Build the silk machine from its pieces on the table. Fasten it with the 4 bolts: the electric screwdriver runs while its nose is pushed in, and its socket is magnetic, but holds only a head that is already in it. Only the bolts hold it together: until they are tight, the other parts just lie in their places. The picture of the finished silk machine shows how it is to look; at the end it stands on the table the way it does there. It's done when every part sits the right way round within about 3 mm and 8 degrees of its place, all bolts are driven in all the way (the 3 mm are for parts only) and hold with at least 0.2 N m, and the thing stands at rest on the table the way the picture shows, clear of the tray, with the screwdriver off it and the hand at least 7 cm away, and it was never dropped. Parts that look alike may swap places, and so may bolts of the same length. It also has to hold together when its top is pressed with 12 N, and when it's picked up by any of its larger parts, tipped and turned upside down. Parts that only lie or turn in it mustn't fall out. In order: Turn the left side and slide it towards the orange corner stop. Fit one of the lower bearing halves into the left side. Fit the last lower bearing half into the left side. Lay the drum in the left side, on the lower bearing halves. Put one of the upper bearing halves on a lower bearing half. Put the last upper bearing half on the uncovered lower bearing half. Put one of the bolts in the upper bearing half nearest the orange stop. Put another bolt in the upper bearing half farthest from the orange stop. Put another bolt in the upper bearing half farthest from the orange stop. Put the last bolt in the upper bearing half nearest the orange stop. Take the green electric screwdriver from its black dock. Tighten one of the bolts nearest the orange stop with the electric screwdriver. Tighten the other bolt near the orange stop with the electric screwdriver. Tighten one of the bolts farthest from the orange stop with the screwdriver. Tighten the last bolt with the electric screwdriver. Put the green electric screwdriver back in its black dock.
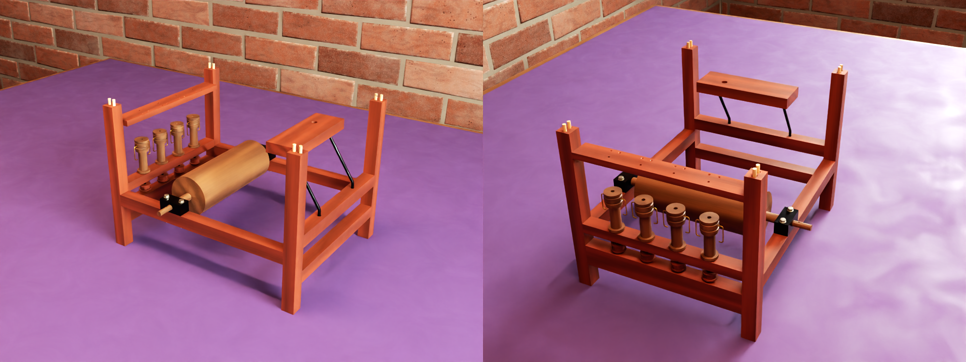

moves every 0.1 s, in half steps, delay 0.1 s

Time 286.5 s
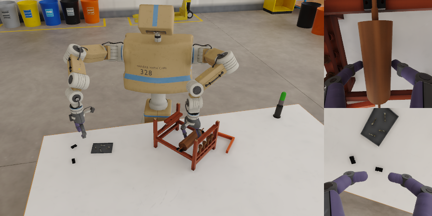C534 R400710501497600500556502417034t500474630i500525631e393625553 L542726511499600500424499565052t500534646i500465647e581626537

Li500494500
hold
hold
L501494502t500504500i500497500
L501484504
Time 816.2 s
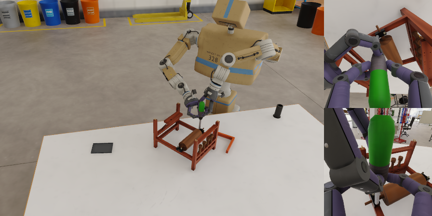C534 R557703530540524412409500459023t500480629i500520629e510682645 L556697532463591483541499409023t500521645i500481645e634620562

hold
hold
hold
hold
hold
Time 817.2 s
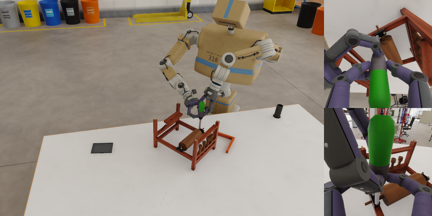C534 R557703530540524412409500459023t500480629i500520629e510682645 L556697532463592483541499409023t500521645i500481645e634619562

R501490502 L501492502
hold
L503494503
L503498503
R501500502 L503502503500500500500e493500504
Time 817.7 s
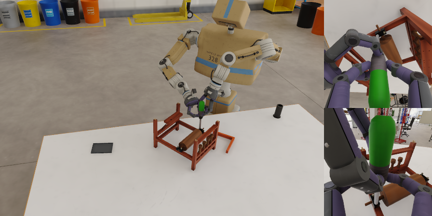C534 R557702530540524412409500459023t500480630i500520629e510682645 L556696532463592483541499409023t500521645i500481645e634619562

R501504502 L503504503
R501504502 L503506503
R501504502 L502506501
R500504500 L502506499
hold
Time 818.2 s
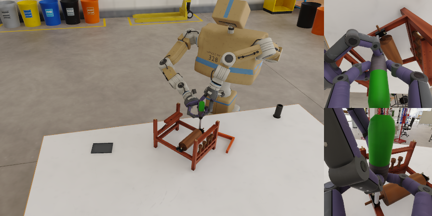C534 R557703530540524411409500459023t500480629i500520629e510682645 L556697532463591483540499408023t500521645i500481645e634618562

hold
L503502503
hold
Ri500479487
hold
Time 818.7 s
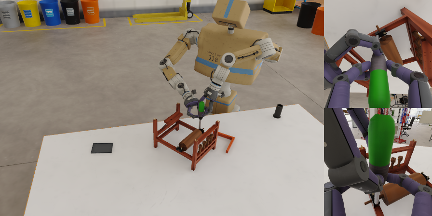C534 R557703530540524412409500459023t500480629i500520629e510683645 L556697532463591483540499408023t500521645i500481645e634619562

hold
hold
hold
hold
hold
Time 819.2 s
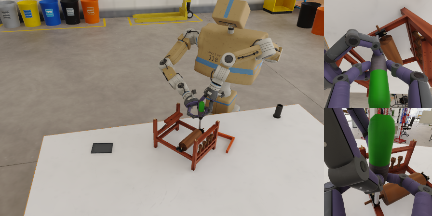C534 R557703530540524412409500459023t500480629i500520629e510683645 L556697532463591483540499408023t500521645i500481645e634619562

hold
hold
hold
hold
hold
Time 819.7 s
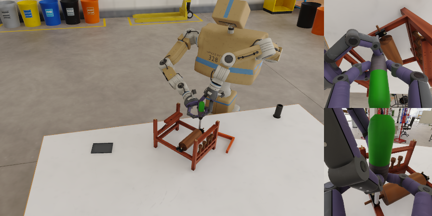C534 R557703530540524412409500459023t500480629i500520629e510683645 L556697532463591483540499408023t500521645i500481645e634619562

hold
hold
hold
hold
L502500501
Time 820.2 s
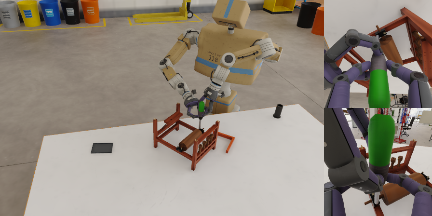C534 R557703530540524412409500459023t500480629i500520629e510683645 L556697532463591483540499408023t500521645i500481645e634619562

R502494501 L502496501
R503490503 L502494501
R503490503 L502492501
R502490501t500513494 L502492501
L503492503
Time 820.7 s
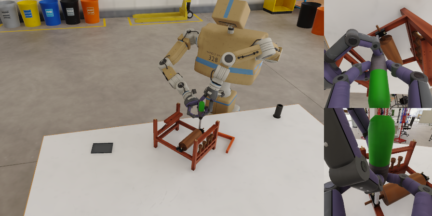C534 R557703530540524412409500459023t500480630i500520629e510682645 L556696532464592484540500408023t500521645i500481645e634618563

hold
R502498501 L501498504
R501502502 L501502502
R501502502 L501504502
R502504501 L503506503
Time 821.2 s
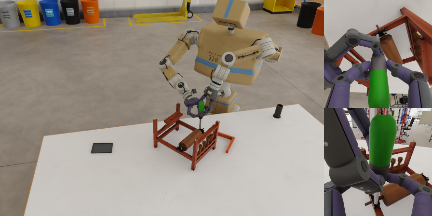C534 R557702530540524411409500459023t500480629i500520629e510682645 L556696532463592483540499408023t500521645i500481645e634618563

R502504501
hold
R502502501
hold
hold
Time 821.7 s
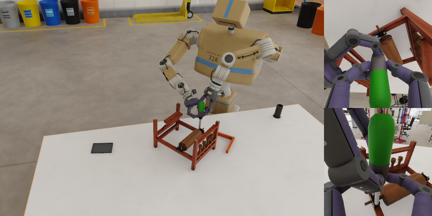C534 R557703530540524411409500459022t500480629i500520628e511683645 L556697532463591483540499409023t500521645i500481645e634619562

R502500501 L501502502
hold
hold
L503502503
hold
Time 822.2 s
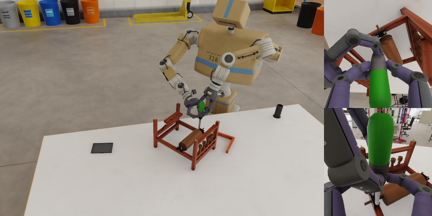C534 R557703530540524411409500459022t500481629i500520628e511683645 L556697532463591483540499409023t500521645i500481645e634619562

hold
hold
hold
Ri500480488
hold
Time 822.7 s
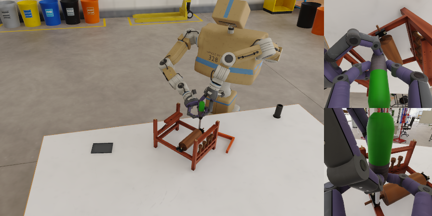C534 R557703530540524412409500459022t500481629i500520628e511683645 L556697532463591483540499409023t500521645i500481645e634619562

hold
hold
hold
hold
hold
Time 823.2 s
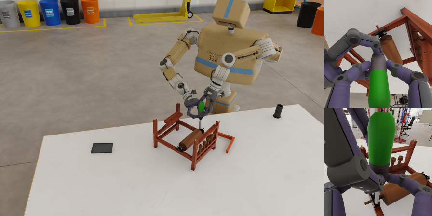C534 R557704529540524412409500459022t500481629i500520628e511683645 L556697532463591483540499409023t500521645i500481645e634619562

hold
hold
hold
R502494501 L503498503
R501490502 L502494501
